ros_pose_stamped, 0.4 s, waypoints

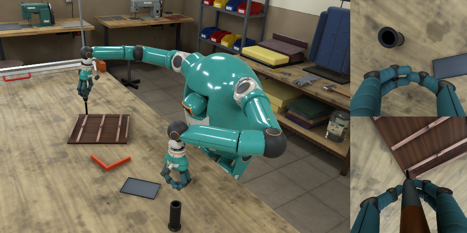R 465 -587 150, 10 -4 -99, 80 60 5, 19, tips 0 -18 143, 12 15 145, -12 20 145. L 433 296 122, 0 0 -100, 45 -89 0, 0, tips 0 5 129, 12 -3 130, -12 -4 130. Base. Camera 951 1044 890, -49 -73 -47, -84 54 5
right_pose: {position: {x: 0.4647, y: -0.5868, z: 0.1496}, orientation: {x: 0.448, y: 0.892, z: 0.003, w: 0.053}}
right_gripper: {position: 0.0186}
right_thumb: {thumb_x: 0.0000, thumb_y: -0.0185, thumb_z: 0.1431}
right_index: {index_x: 0.0115, index_y: 0.0149, index_z: 0.1447}
right_middle: {middle_x: -0.0115, middle_y: 0.0195, middle_z: 0.1454}
left_pose: {position: {x: 0.4326, y: 0.2965, z: 0.1221}, orientation: {x: 0.972, y: 0.233, z: -0.002, w: 0.000}}
left_gripper: {position: 0.0000}
left_thumb: {thumb_x: 0.0000, thumb_y: 0.0051, thumb_z: 0.1289}
left_index: {index_x: 0.0115, index_y: -0.0028, index_z: 0.1302}
left_middle: {middle_x: -0.0115, middle_y: -0.0040, middle_z: 0.1304}
base: {forward: 0.0000, left: 0.0000, turn_left: 0.000}

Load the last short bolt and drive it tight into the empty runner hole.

right_pose: {position: {x: 0.4646, y: -0.5882, z: 0.1356}, orientation: {x: 0.448, y: 0.892, z: 0.004, w: 0.050}}
right_gripper: {position: 0.0039}
right_thumb: {thumb_x: 0.0000, thumb_y: 0.0084, thumb_z: 0.1293}
right_index: {index_x: 0.0115, index_y: -0.0054, index_z: 0.1355}
right_middle: {middle_x: -0.0115, middle_y: -0.0036, middle_z: 0.1364}
left_pose: {position: {x: 0.4342, y: 0.2952, z: 0.1239}, orientation: {x: 0.973, y: 0.233, z: -0.001, w: -0.001}}
left_thumb: {thumb_x: 0.0000, thumb_y: 0.0041, thumb_z: 0.1285}
left_index: {index_x: 0.0115, index_y: -0.0024, index_z: 0.1301}
left_middle: {middle_x: -0.0115, middle_y: -0.0027, middle_z: 0.1299}
base: {forward: 0.0000, left: -0.0001, turn_left: 0.000}
